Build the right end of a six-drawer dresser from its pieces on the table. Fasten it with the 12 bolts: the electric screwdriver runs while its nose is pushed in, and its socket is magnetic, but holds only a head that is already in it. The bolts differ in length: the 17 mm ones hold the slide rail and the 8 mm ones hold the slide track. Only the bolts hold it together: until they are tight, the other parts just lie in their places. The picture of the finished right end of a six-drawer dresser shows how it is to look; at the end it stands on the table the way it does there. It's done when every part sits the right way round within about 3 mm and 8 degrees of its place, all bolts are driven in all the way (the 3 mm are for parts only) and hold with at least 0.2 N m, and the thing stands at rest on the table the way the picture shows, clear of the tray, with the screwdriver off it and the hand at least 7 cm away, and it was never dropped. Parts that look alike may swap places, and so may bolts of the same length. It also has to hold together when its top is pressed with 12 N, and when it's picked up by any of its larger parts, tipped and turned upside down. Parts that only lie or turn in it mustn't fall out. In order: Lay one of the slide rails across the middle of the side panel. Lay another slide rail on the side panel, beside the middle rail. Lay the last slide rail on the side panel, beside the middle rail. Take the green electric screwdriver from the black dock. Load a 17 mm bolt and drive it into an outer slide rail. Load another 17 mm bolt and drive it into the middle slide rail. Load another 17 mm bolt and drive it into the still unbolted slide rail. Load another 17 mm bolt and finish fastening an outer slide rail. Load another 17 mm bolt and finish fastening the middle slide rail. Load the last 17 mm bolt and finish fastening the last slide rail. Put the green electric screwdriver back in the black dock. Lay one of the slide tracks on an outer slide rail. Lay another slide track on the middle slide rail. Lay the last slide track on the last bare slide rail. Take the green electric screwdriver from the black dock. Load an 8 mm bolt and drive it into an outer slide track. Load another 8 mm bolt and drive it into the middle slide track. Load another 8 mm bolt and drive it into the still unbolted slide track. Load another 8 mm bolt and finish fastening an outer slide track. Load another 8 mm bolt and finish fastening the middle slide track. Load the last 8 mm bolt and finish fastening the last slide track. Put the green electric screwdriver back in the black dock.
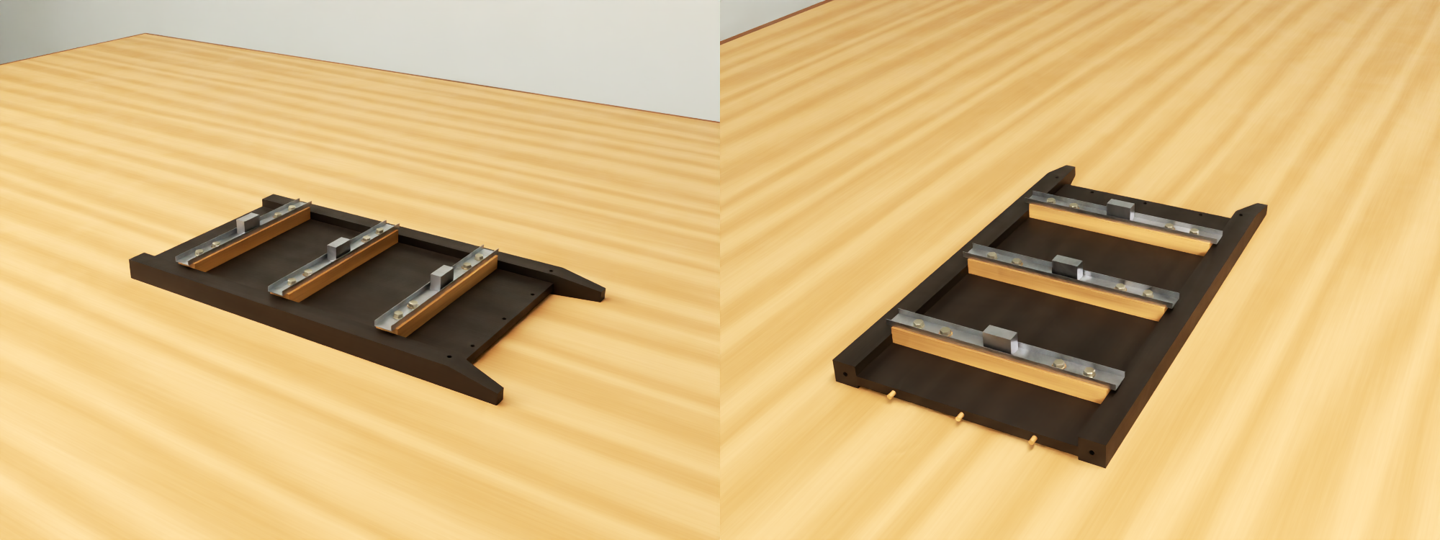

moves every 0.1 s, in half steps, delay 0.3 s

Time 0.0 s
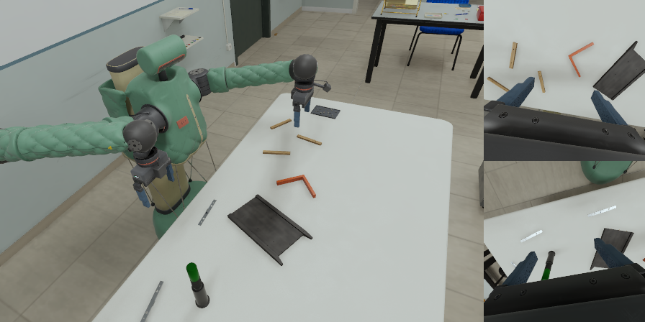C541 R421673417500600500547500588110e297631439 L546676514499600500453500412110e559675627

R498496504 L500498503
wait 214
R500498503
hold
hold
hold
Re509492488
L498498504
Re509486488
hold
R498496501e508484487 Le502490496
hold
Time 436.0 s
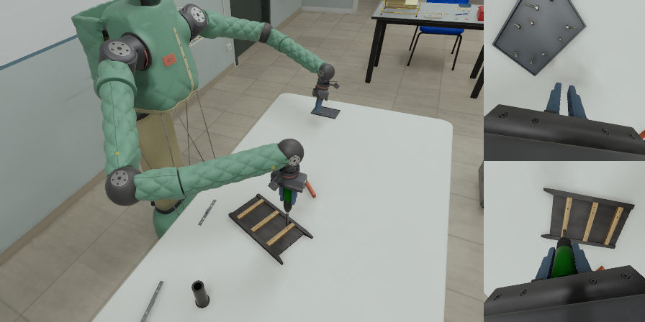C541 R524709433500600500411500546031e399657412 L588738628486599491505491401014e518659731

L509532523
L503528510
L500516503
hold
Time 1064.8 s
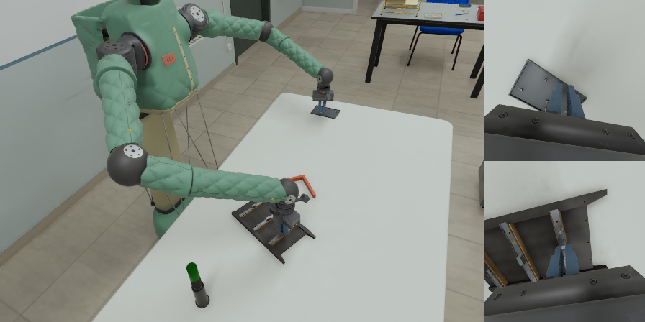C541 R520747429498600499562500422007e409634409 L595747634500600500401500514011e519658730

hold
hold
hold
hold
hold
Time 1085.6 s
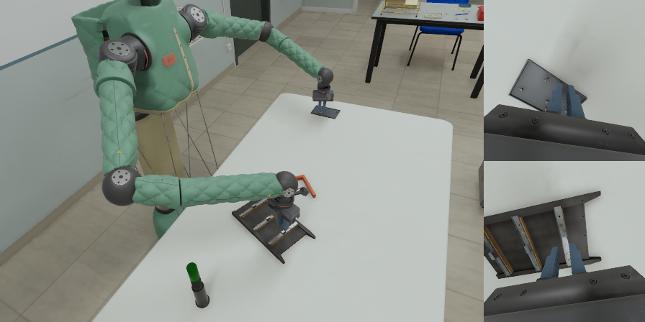C541 R519737428498600498566500425026e397655411 L595747634500600500401500514011e519658730

R463466470501424502500
R461464471501424502500e477472489
R460464470502422499500
R459466468502422499500
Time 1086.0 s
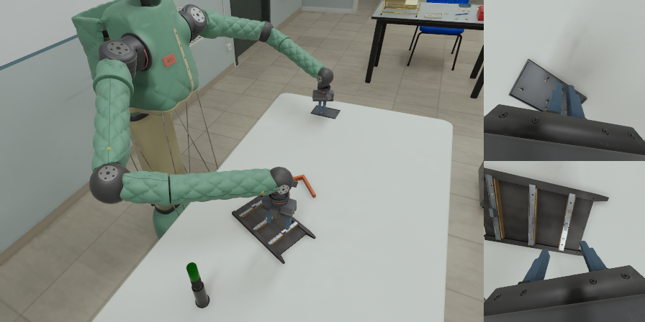C541 R514729423498600499591501460060e390649408 L595747634500600500401500514011e519658730

R461468467501424502500
R461468467501424502500
R461468471503422500500e475476493
R459466471502420499500
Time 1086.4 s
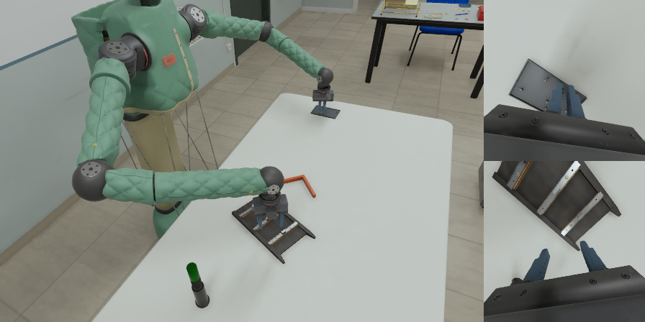C541 R506722417499600499599501515060e382643405 L595747634500600500401500514011e519658730

R460466473500422500500
R460468470500424500500
R466468471501424502500
R465468469501422502500e480480497
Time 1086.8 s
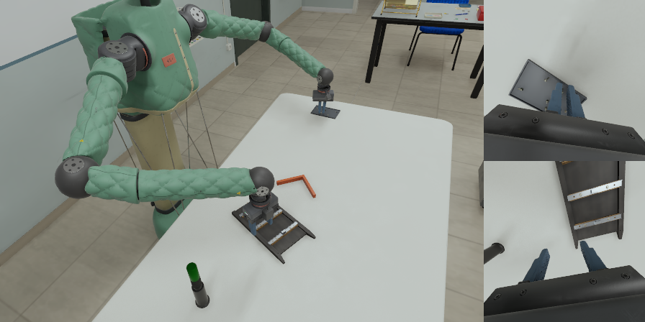C541 R498715410500600499576501565060e373637403 L595746634500600500401500514011e519658730

R464466472500424500500
R460464470500424500500
R460468473500424500500
R460468470500424500500
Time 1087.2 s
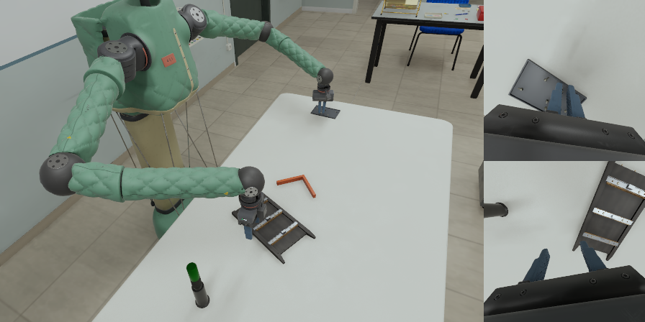C541 R491709404499600500529500596060e366633402 L595746634500600500401500514011e519658730

R460468470500422500500
R462466469500424500500e480482500
R462468469500430500500
R459470468500438500500
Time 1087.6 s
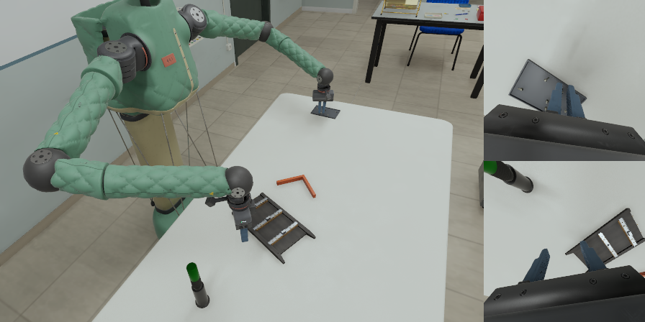C541 R483703398500600500475500597060e357629402 L595746634500600500401500514011e519658730

R456474468500444500500
R453480463500452500500
R444484454500458500500
R439490451500472500500
